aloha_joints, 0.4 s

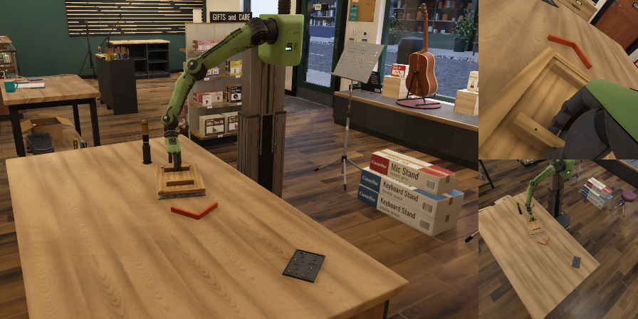R joints -43 51 48 28 63, 100 -614 50, 3 -1 -100, 96 -29 3, 11, tips 15 34 124, 24 60 126, 6 59 126, -10 43 56. Torso joints 864. Base. Camera 1807 -1291 750, -81 48 -34, 51 86 1
[-0.759, 0.884, 0.839, 0.492, 1.102, 0.11, 0.015, 0.034, 0.124, 0.024, 0.060, 0.126, 0.006, 0.059, 0.126, -0.010, 0.043, 0.056, 0.864, 0.000, 0.000, 0.000]

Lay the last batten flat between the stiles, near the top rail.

[-0.758, 0.884, 0.838, 0.493, 1.102, 0.26, 0.015, 0.025, 0.125, 0.024, 0.069, 0.125, 0.006, 0.069, 0.126, -0.010, 0.042, 0.058, 0.863, 0.000, 0.000, 0.000]
